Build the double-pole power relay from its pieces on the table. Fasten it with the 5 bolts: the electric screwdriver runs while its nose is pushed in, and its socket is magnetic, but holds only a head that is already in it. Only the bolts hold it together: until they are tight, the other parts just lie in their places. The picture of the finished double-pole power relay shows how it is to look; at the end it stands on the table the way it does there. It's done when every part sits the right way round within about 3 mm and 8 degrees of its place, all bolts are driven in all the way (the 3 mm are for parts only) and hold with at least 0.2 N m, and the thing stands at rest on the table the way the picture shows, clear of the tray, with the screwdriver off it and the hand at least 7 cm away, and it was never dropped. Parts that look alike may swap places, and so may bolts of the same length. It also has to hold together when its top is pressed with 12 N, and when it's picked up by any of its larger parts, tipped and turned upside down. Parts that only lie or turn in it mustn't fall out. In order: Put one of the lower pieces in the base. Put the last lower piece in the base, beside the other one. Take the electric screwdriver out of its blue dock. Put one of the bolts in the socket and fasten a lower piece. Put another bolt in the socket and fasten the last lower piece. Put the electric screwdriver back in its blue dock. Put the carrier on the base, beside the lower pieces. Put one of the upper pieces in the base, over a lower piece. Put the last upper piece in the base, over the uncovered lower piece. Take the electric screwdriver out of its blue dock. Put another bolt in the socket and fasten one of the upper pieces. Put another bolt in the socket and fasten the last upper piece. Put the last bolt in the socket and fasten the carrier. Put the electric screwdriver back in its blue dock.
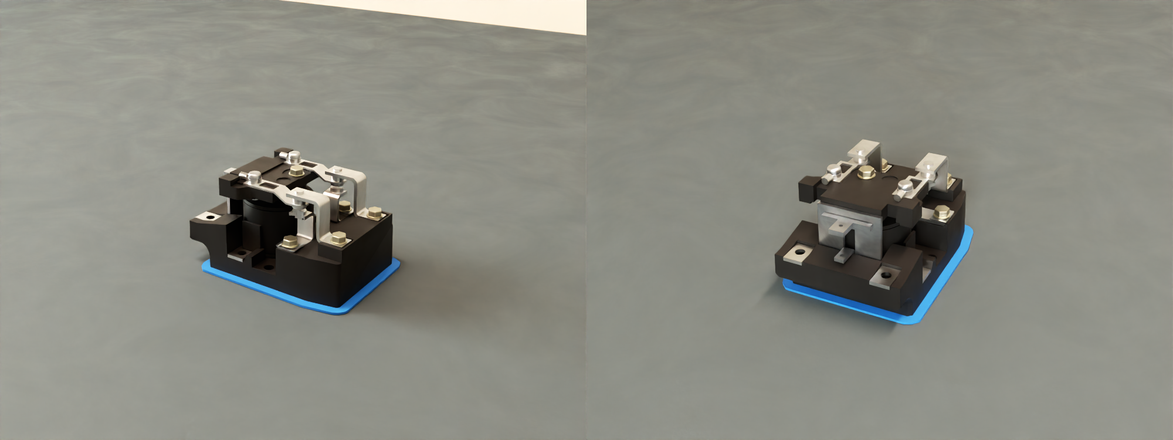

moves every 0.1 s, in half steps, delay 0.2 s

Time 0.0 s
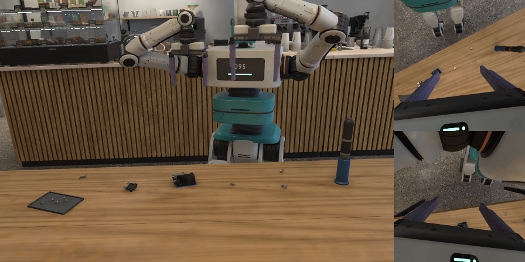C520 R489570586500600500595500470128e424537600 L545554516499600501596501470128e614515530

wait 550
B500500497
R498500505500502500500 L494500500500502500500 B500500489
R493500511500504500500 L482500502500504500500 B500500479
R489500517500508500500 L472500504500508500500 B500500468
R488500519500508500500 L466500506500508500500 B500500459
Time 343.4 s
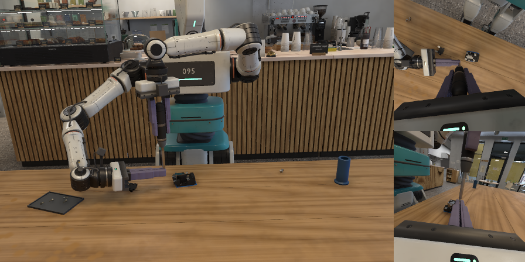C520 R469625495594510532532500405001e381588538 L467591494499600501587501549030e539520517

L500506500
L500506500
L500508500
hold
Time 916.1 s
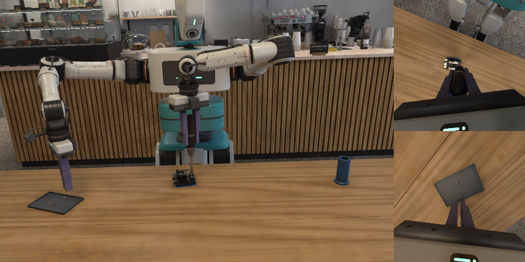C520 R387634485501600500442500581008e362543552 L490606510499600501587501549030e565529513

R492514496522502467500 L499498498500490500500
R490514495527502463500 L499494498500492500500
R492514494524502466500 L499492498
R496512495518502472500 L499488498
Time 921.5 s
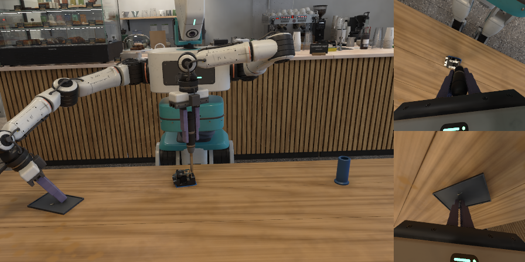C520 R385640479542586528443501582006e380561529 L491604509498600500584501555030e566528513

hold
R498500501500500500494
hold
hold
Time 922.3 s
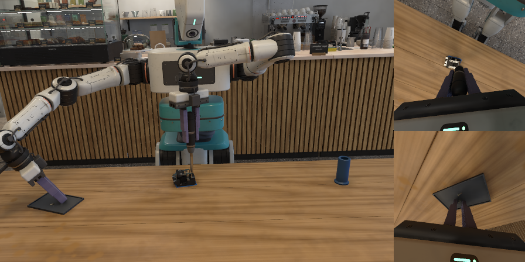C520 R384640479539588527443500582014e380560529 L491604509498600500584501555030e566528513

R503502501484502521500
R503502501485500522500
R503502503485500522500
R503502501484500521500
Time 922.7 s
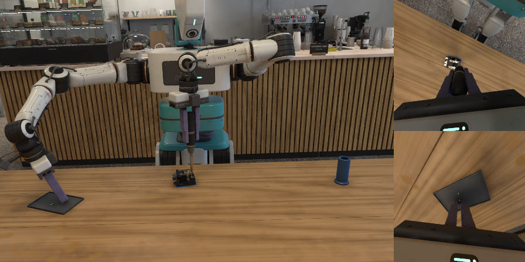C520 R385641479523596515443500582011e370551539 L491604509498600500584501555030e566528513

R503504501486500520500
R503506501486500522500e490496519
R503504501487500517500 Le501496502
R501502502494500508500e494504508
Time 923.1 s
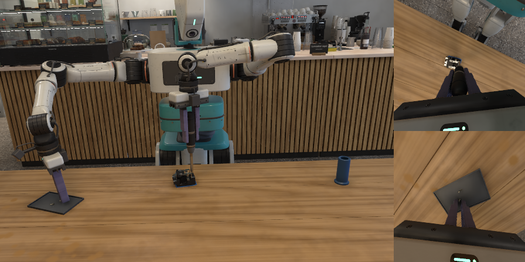C520 R385642480506600504443500582011e366547545 L491604509498600500584501555030e566528513

R500502500
hold
R500502500500500500497
hold
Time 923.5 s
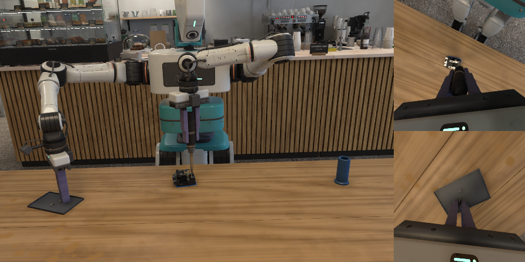C520 R386642480500600500443500582011e364547547 L491604510498600500584501555030e566528514

hold
R500502500500500500497
R500502500499500498497
R500502500
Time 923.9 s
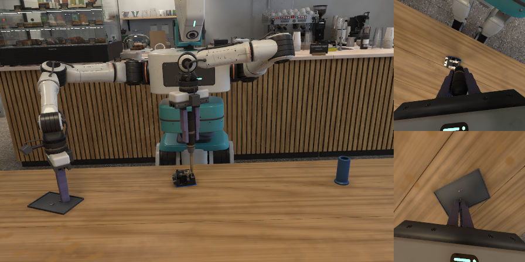C520 R385642480500600500443500582004e364547547 L491604509498600500584501555030e566528514

hold
hold
hold
hold
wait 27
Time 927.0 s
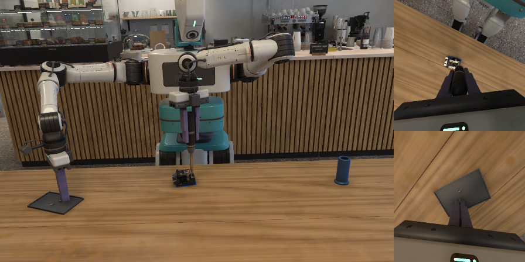C520 R386642480500600499443501582002e364547548 L491604510498600500584501555030e566528514

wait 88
R500498500 L500496500
R500488500500498500500 L500488500
R504476501499496498500 L498476501
R517466507497488492500 L496464499
R532466512493476486500 L487456498500502500500
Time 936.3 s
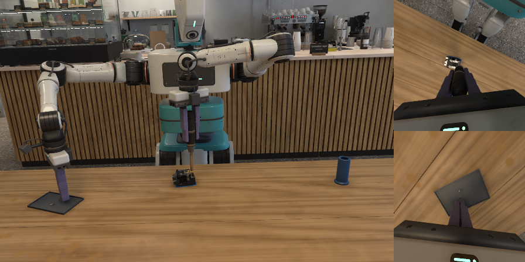C520 R386640480500600499442501581002e364547548 L491602509498600500584501555030e566528514

R546474516488464479500 L466454493500504500500
R557480516484456474500 L447456487500504500500
R562484519482454472500 L435460483500506500500
R562482520478454474500 L435462483500506500500
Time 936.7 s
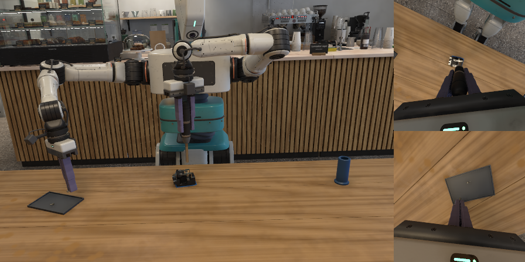C520 R394633482514599494427514567002e361547554 L485593508498600501585501553030e562524515

R564480518472454474500 L442466485498504501500
R564482518468456475500 L449474486499504503500
R565484517465460478500 L458488489499504503500e460494506
R567486517461460480500 L471504491
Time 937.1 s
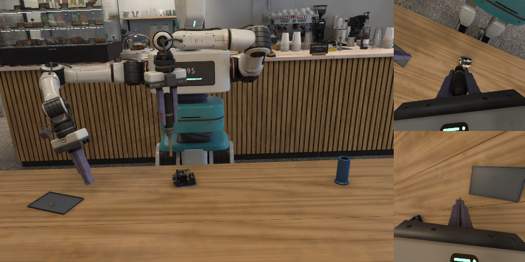C520 R408629486536592484414540532002e356550564 L472585505499600501587500550030e547522515

R566488519459460480500 L486512496
R564490520457462481500 L496514499
R564490520456464484500
R565492522456466484500 L500500500
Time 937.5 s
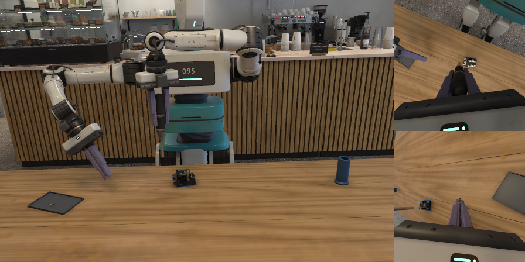C520 R423626490556578472417556491002e354554574 L466586503498600501587501549030e541522515

R566494524454466482500
R563494522454466482500
R560496521455468486500
R560498519455470486500
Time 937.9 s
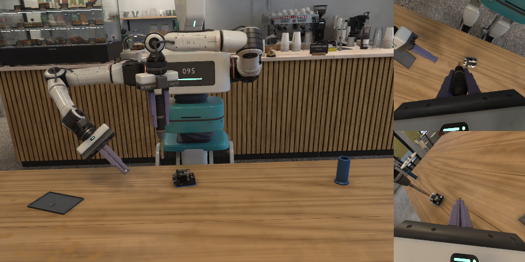C520 R438624495573559465432555451002e353557579 L466587503498600501587501549030e541523515

R558500520453474487500e505530483
R555500519453476487500 Le500498500
R556498521450480486500e508546487 L500498500
R555498519449486486500
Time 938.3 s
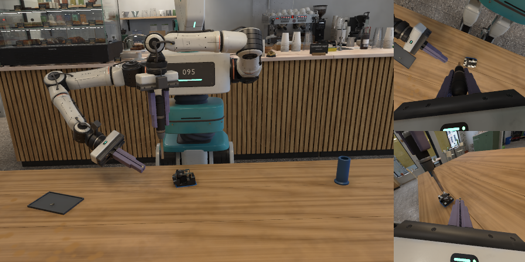C520 R451624499585539465451538422002e354561576 L466587503498600501587501549030e541523515

R552502520449490488500
R540500518458492489500
R528500513470496494500
R519502510480498497500
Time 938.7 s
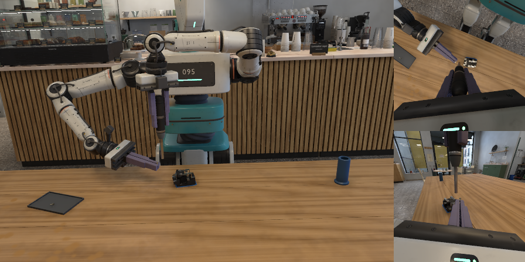C520 R463624503592517464462511408002e356571573 L466587503498600501587501549030e541523515

R511502507489498498500
hold
hold
hold
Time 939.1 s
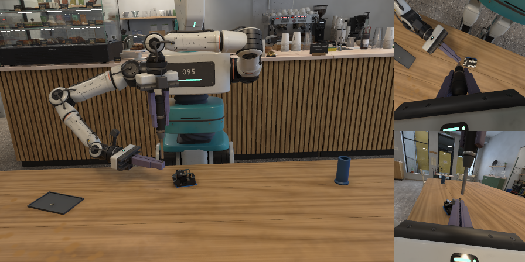C520 R466624505593509464464500407002e357577573 L466587503498600501587501549030e541523515

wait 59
L501500502
L499504504
L498508505
L498510505
R500498500 L498508505
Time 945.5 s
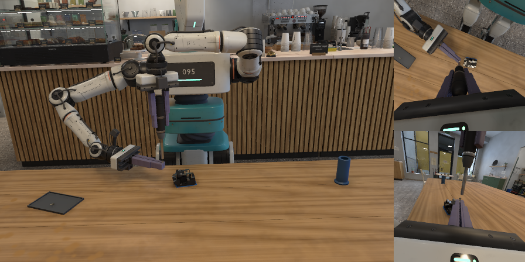C520 R466624505593510464464500407002e357577573 L466588504498600501587501549030e541523515

L499506503
L500504500
hold
L500500500
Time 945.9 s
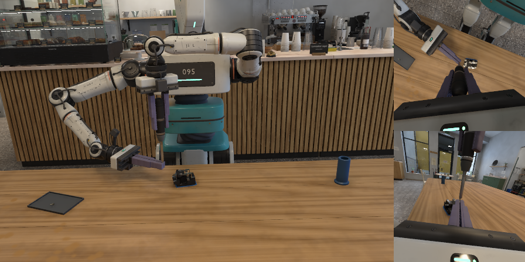C520 R466624505593510464464500407002e357577573 L465590505498600501587501549030e541524515

hold
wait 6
L499500496
L501500496
hold
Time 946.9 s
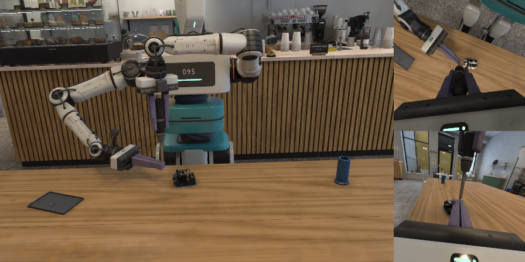C520 R466624505593510464464500407002e357577573 L465590504498600501587501549030e541524515

L504500501
L505500502
L502502506
hold
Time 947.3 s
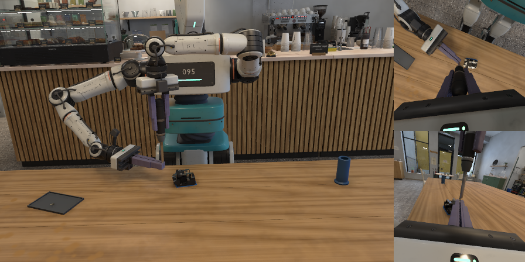C520 R466624505593510464464500407002e357577573 L466590504498600501587502549030e541525514

L498500505
L496500501
L496500499
L497500499
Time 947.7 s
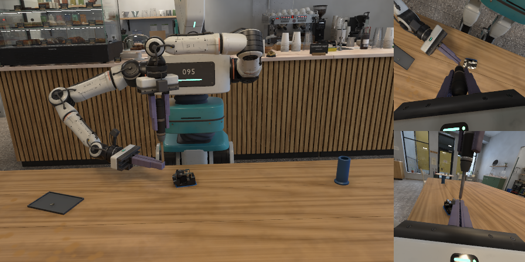C520 R466624505593510464464500407002e357577573 L466590505498600500587502549030e541524515

hold
L500500500
L502502499
L500504500
L500506500
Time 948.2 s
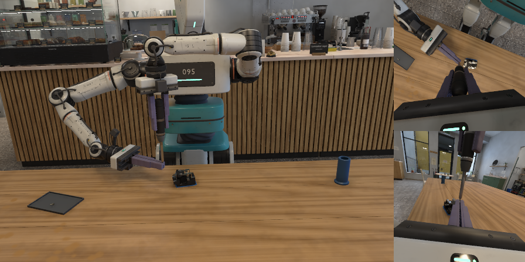C520 R466624505593510464464500407002e357577573 L465590505498600501587501549030e540524515

L500506500
L500506500
L500506500
L500506500
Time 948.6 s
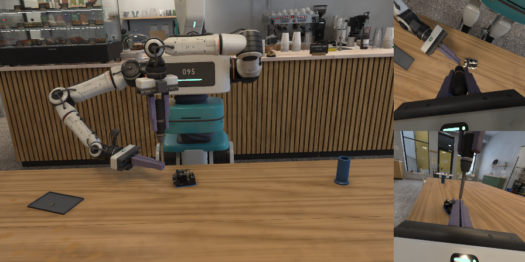C520 R466625505593510464464500407002e357577573 L465591505498600501587501549030e541525514

L500508500
hold
L502508499
hold
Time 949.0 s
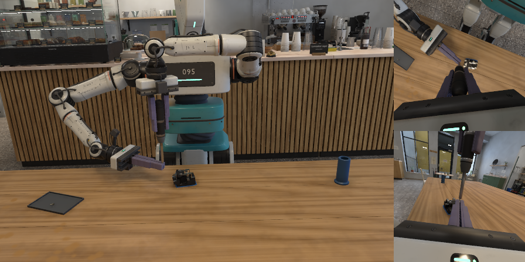C520 R466625505593511464464500407002e357577573 L465591505498600501587501549030e541525514

L502508499
L502508499
L501508497
L501510497
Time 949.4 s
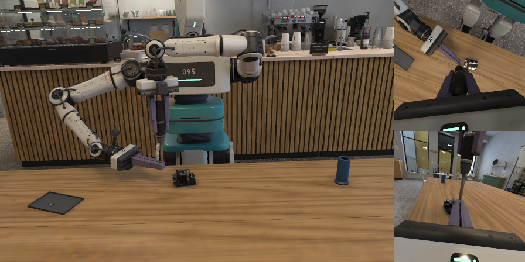C520 R466625505593511464464500407002e357577573 L465592505497600501587502549030e541526514

Le498496501
L502508499
R501494502
hold
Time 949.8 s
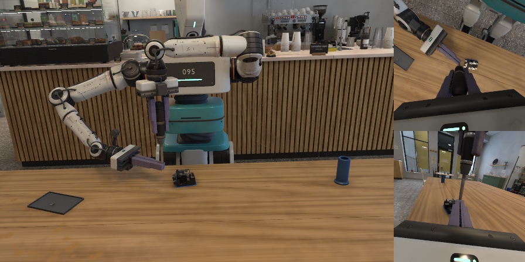C520 R466625505593511464464500407002e357577573 L465593504498600502587501549030e541525514

hold
L504502499
L504494499
L502492499
hold
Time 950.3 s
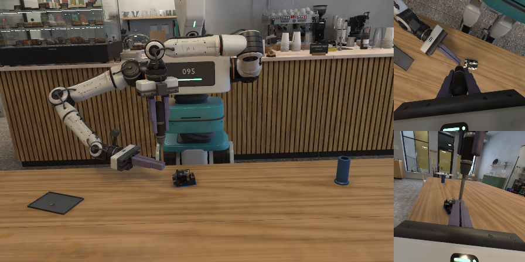C520 R466625505593511464464500407002e357577573 L465592505497600502587501549030e541525514

hold
hold
hold
hold
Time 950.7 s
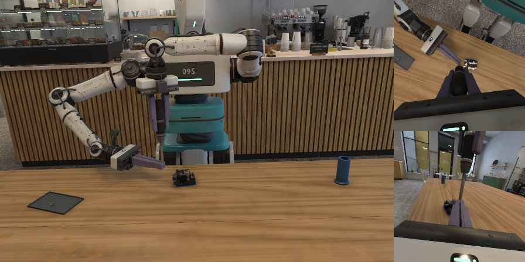C520 R466624505593510464464500407002e357577573 L465591505498600501587502549030e541524514

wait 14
L502504499
L502510499
L502514499
L501512497
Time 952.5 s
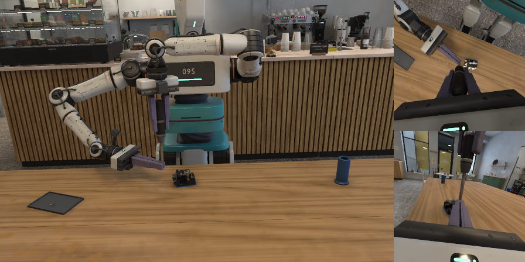C520 R466624505593510464464500407002e357577573 L466591505497600501587502549030e541525514

L501510497
hold
R501492502497500497500 L504508499
L503508501
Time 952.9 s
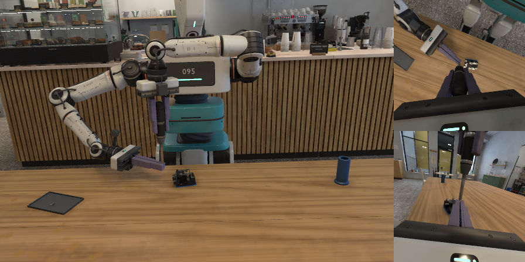C520 R466625505593511464464500407002e357577573 L466593504497600502587502549030e541526514

hold
L499506503
L498506501
L497506499
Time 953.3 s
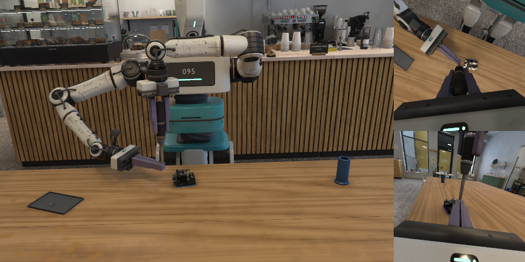C520 R466625505592511464463499407002e357577573 L466593505497600502587502549030e542526514

hold
L501508497
hold
hold
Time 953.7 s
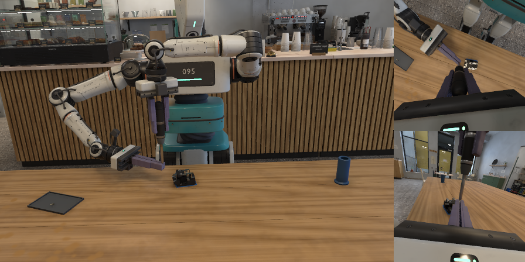C520 R466625505592511464463499407002e357577573 L465593505498600502587501549030e540525514

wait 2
L502504499
L500494500
L500492500
L499496498
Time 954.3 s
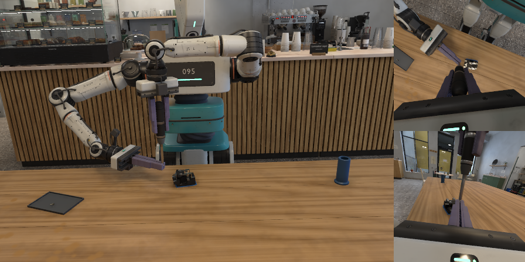C520 R466625505593511464463499407002e357577573 L466592504498600502587501549030e541525514

L499500498
hold
hold
hold
hold
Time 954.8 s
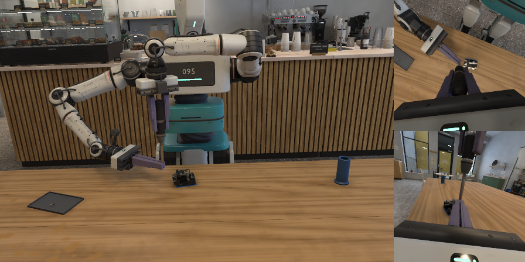C520 R466624505593510464464499407002e357577573 L465591505498600502587501549030e541525514

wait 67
R500498500500500500514
R500498500500500500508
hold
hold
hold
